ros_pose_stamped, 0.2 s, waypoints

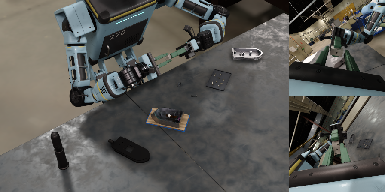R 462 -9 1060, 0 100 0, 71 0 -70, 19. L 461 11 1059, 0 -100 0, -71 0 -71, 45. Base. Camera 1573 -868 2164, -61 40 -69, 58 81 -4
right_pose: {position: {x: 0.4620, y: -0.0093, z: 1.0604}, orientation: {x: -0.654, y: -0.273, z: -0.271, w: 0.651}}
right_gripper: {position: 0.0191}
left_pose: {position: {x: 0.4614, y: 0.0115, z: 1.0590}, orientation: {x: 0.271, y: -0.652, z: 0.655, w: 0.270}}
left_gripper: {position: 0.0452}
base: {forward: 0.0000, left: 0.0000, turn_left: 0.000}

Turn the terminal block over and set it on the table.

right_gripper: {position: 0.0132}
left_pose: {position: {x: 0.4619, y: 0.0106, z: 1.0591}, orientation: {x: 0.271, y: -0.653, z: 0.654, w: 0.270}}
